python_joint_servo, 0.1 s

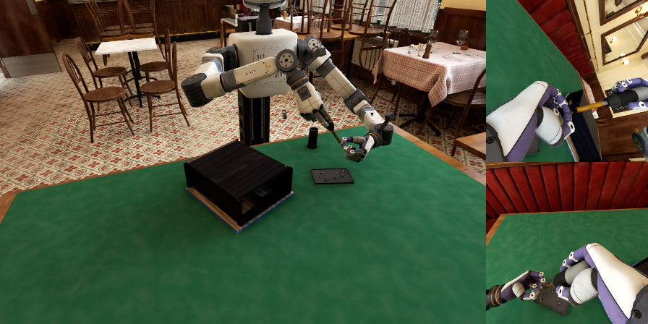R joints 86 28 -71 97 64 -75 99, 613 8 1033, -1 61 -80, 94 -26 -21, 26, tips 14 22 124, 24 61 126, 7 64 126, -10 43 56, -22 42 51. L joints 38 34 -38 74 133 -53 19, 604 88 907, -31 -94 13, -91 34 24, 0, tips 18 -39 106, 20 -51 108, 7 -45 64, -10 -42 58, -21 -41 52. Torso joints 622. Base. Camera 1361 -492 1441, -80 22 -55, 29 96 -4
right.servo_j([1.498, 0.493, -1.236, 1.692, 1.118, -1.308, 1.720])
right.gripper.move(0.026)
right.move_thumb(0.014, 0.022, 0.124)
right.move_index(0.024, 0.061, 0.126)
right.move_middle(0.007, 0.064, 0.126)
right.move_ring(-0.010, 0.043, 0.056)
right.move_little(-0.022, 0.042, 0.051)
left.servo_j([0.657, 0.585, -0.670, 1.287, 2.315, -0.921, 0.326])
left.gripper.move(0.000)
left.move_thumb(0.018, -0.039, 0.106)
left.move_index(0.020, -0.051, 0.108)
left.move_middle(0.007, -0.045, 0.064)
left.move_ring(-0.010, -0.042, 0.058)
left.move_little(-0.021, -0.041, 0.052)
torso.move(0.622)
base.move(0.000, 0.000, 0.000)

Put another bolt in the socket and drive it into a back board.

right.servo_j([1.499, 0.494, -1.234, 1.694, 1.119, -1.310, 1.720])
right.gripper.move(0.011)
right.move_thumb(0.016, 0.047, 0.117)
right.move_index(0.022, 0.051, 0.123)
right.move_middle(0.006, 0.050, 0.119)
left.servo_j([0.656, 0.586, -0.670, 1.289, 2.315, -0.920, 0.326])
left.move_thumb(0.018, -0.043, 0.104)
left.move_index(0.020, -0.047, 0.106)
